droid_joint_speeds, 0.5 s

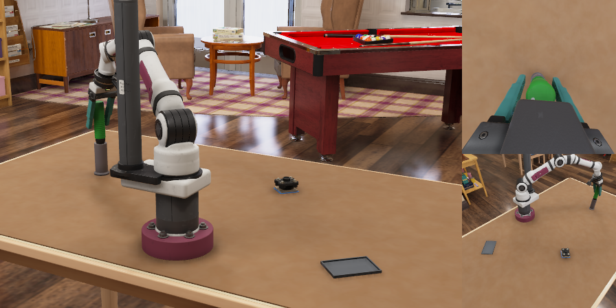R joints -52 54 54 -10 62 -38, 357 504 161, 13 33 -94, 94 -34 1, 50. Camera -1351 -843 701, 85 44 -28, 46 -89 1

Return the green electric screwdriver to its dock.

[0.00, -0.05, -0.23, -0.13, 0.34, -0.07, 0.37]
